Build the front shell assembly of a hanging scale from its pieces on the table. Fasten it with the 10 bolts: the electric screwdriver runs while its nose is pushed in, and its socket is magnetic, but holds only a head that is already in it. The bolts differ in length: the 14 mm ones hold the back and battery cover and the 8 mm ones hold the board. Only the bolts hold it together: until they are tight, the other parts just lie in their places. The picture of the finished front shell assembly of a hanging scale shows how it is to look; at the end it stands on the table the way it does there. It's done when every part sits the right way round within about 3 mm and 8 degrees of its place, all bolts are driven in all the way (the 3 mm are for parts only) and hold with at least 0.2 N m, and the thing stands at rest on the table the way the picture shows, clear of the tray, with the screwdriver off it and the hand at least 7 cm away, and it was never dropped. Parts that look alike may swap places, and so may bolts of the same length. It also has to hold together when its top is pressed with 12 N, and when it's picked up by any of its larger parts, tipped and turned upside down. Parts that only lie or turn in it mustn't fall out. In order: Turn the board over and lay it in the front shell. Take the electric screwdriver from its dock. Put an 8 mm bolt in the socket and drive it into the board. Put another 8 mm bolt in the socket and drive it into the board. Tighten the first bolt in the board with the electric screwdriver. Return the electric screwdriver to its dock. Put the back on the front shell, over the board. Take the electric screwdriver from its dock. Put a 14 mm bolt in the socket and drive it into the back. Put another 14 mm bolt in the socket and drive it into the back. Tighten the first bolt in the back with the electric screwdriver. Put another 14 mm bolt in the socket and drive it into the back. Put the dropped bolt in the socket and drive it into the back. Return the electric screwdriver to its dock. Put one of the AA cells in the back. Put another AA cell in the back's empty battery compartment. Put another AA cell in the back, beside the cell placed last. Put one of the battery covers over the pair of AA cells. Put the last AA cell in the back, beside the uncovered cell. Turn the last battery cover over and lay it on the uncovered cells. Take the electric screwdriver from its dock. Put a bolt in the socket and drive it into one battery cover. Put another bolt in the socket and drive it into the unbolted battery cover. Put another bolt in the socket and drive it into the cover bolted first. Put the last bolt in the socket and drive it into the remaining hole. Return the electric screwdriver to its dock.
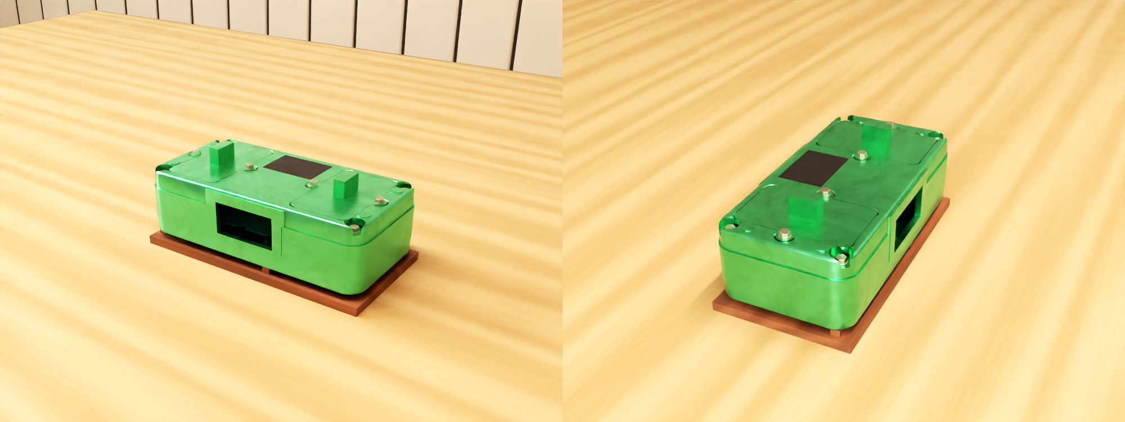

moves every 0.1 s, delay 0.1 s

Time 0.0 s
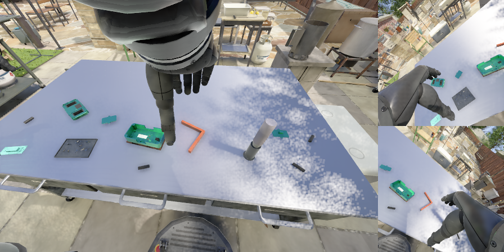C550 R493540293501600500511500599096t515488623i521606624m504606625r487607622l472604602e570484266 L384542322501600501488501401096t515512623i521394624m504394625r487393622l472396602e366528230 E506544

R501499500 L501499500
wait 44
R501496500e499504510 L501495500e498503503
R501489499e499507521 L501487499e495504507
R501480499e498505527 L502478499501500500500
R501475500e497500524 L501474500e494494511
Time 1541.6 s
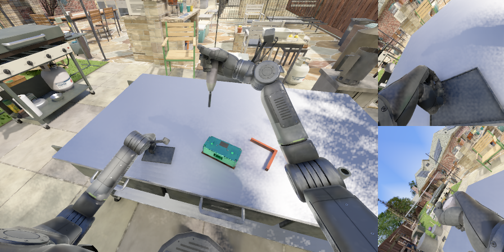C545 R505539368401491486486496599000t537565601i519534573m505533573r491528569l479527569e576588287 L453649358501600502508502400000t517460606i519447607m507456571r491459563l479461557e411623270 E514541

Li500497500l500500501
hold
Lt501500500
hold
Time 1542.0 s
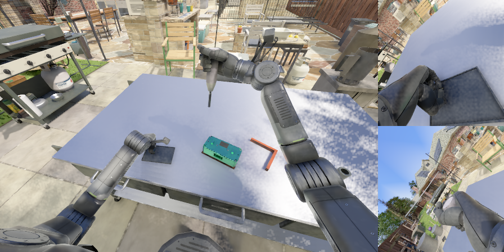C545 R505539368401491486486496599000t537565601i519534573m505533573r491528569l479527569e576588287 L453649358500600501508501400000t518463606i519446606m507456572r491459564l479461558e411623270 E514541

Lt500495501i500502502m500500502r499500502l500500501
hold
Li500503502
Lt500500499i499500500
Lt500499498i500501499m500500498r500500498l500500498
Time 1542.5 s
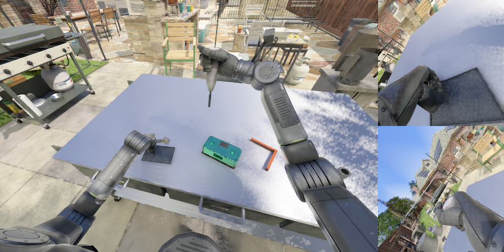C545 R505539368401491486486496599000t537565601i519534573m505533573r491528569l479527569e576588287 L453649358500600501508501400000t518460607i519447608m507456574r490459566l479461559e411623270 E514541

L500502498m500500497r500500497
Lt500497499i500503499m500500497l501500497
Rr498516486 Lm500500497r500500497
L500501498m500500497l501499498
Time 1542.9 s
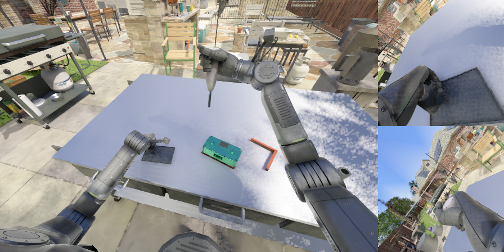C545 R505539368401491486486496599000t537565601i519534573m505533573r491528569l479527569e576588287 L453649358501600501508501400000t517460606i519447607m507456571r490460563l479461557e411623270 E514541

L500500498m500500497r500499498l500499498
Rt498507496m500510483 L500498498r500499498
Rr498515484 L500496498
L500495499
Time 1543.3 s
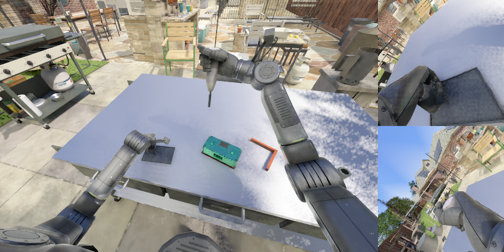C545 R505539368401491486486496599000t537565601i519534573m505533573r491529570l479527569e576588287 L453649358500600501508501400000t517460606i519447608m507456568r490459561l479460555e411623270 E514541

hold
Rr498514483 L501497499
Rt497507496
hold
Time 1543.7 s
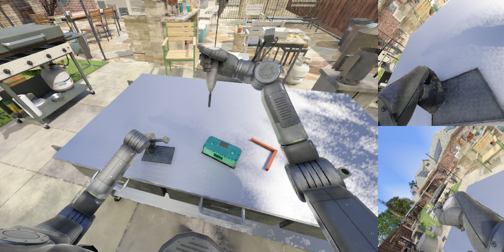C545 R505539368401491486486496599000t537565602i519534573m505533573r491529570l479527568e576588287 L453648357500600501508501400000t517460607i519447608m507456568r490459560l479460555e411623270 E514541

Rl499511478
hold
L500496499i500502499
Rr498514483 L500491499t500498499r500500501
L500486499m499500501l500500501e496496506
Rr498514482 L501485498i500501499m499500502r500500502
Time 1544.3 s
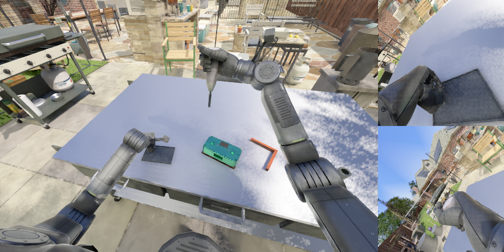C545 R505539368401491486486496599000t537565602i519534573m505533573r491529570l479527568e576588287 L453646357500600501508501400000t517460607i519447608m507456568r490459560l479460555e411623271 E514541

L501487498t500499499l501501502
Lm500500502
L500497499i500501500r500500501
Lm500500502l500500501
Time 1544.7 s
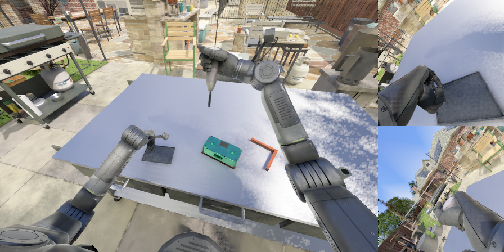C545 R505539368401491486486496599000t537565602i519534573m505533573r491528568l479527568e576588287 L453642357500600501508501400000t517460606i519447608m506456570r490459562l479461557e410622273 E514541

Rt496507496 Lr500500501
hold
hold
Rr498515484
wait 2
Lm500500501
hold
Lr500501501
hold
Rt497507496r498516485
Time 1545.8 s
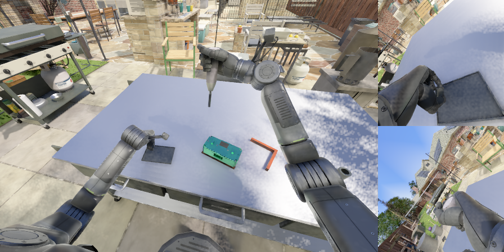C545 R505539368401491486486496599000t537565602i519534573m505533573r491528568l479527568e576588287 L453642357500600501508501400000t517460606i519447608m506457572r490460564l479461557e410622273 E514541

hold
hold
Ri502510479l500512478
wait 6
Rl499511478
hold
hold
hold
hold
hold
Li500501499
hold
Rt498507495
hold
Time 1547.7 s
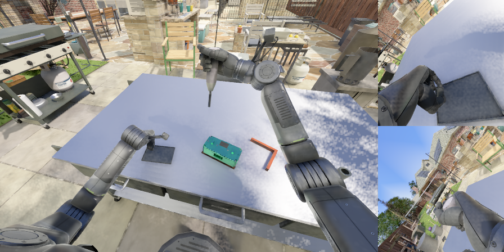C545 R505539368401491486486496599000t537565602i519534573m505533573r491528569l479527569e576588287 L453642357500600501508501400000t517460606i519447608m506457572r490460564l479461557e410622273 E514541

hold
Rr499516485
hold
hold
hold
hold
hold
Rr498515485
Rt497507496
hold
hold
hold
Rr498515485
hold
Ri503510480
hold
hold
Ri502510480
Rt496507496r497515485
hold
hold
hold
hold
hold
Rr498516485
hold
hold
hold
hold
hold
Rr498516485
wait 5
Rt497508496 L500494499
L500489499
Rr499516485 L498482501501502502500
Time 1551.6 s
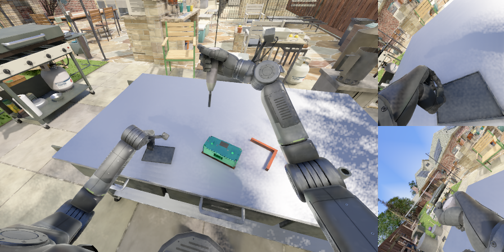C545 R505539368401491486486496599000t537565602i519534573m505533573r491528569l479527569e576588287 L453642357500600501508501400000t517460606i519447608m506457572r490460564l479461557e410621273 E514541

L494479504502504506500
Rt497508495 L486479508505508512500
L478482511506512517500
L477483512507515520500
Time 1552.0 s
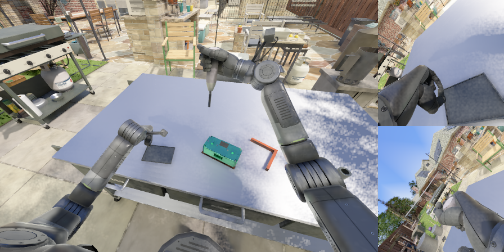C545 R505539368401491486486496599000t537565602i519534573m505533573r492528569l479527569e576588287 L451636359495600503504503400000t517460606i519447608m506457572r490460564l479461557e407618276 E514541

Rr498515485 L482483512508515521500
R505498497 L494484509509515522500
R512498496 L504484506509516522500
R524498493 L516484504508516522500
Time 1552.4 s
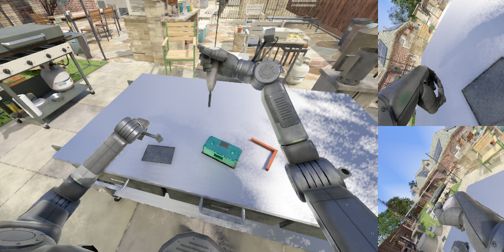C545 R505539368401491486486496599000t537565602i519534573m505533573r492528569l479527569e577588287 L442629364470594516482511402000t517460606i519447608m506457572r490460564l479461557e400612279 E514541

R535497490 L523484502508515522500
R527498492r498515485 L534485499508516522500
R505498498 L542485497508516522500
R475498505 L550487495508515521500
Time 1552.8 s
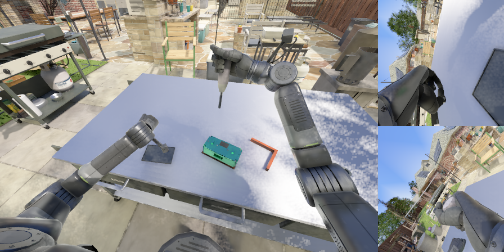C545 R515539365401491486487496599000t537565602i519534573m505533573r492528569l479527569e583589284 L448623366449578535458513410000t517460606i519447608m506457572r490460564l479461557e402610284 E514541

R455497510 L554487494508514520500
R445497513t497508494 L556490493506513517500
R443497514e466485515 L557491492506511515500e539503520
R451504509e478487510 L558492491505510514500
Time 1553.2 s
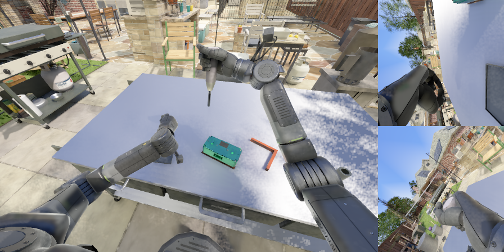C545 R501539369402491485486496599000t537565602i519534573m505533573r492528569l479527569e573587288 L470617365438555556436505424000t517460606i519447608m506457572r490460564l479461557e415612292 E514541

R464513500e493494503 L558491490505510513500
R484524490e507509494 L555491489504509512500
R501531483t498507496r497515485 L549491489504508511500
R510533481 L537494492503506509500
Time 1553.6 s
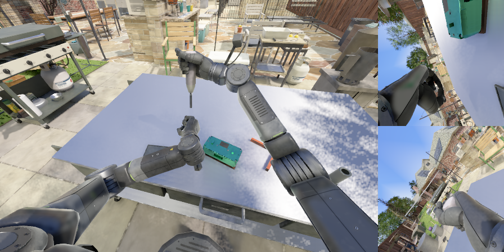C545 R486544371401491486486496599000t537566601i519534573m505533573r492528569l479527569e568585290 L493614362438539568426497433000t517460606i519447608m506457572r490460564l479461557e432613298 E514541

R510529482 L525496495502505506500
R506522486e510518487 L512498497501503503500
R503517492 L504498498
R500509497
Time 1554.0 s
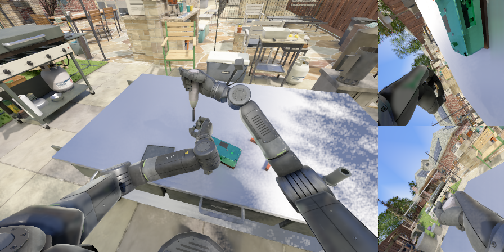C545 R489556364401490486487497599000t537566601i519534573m505533573r491528569l479527569e572596284 L504612360439530573422492438000t517460606i519447608m506457572r490460564l479461557e440612301 E514541

R500503499
Rr498515485
hold
Rt497508496
hold
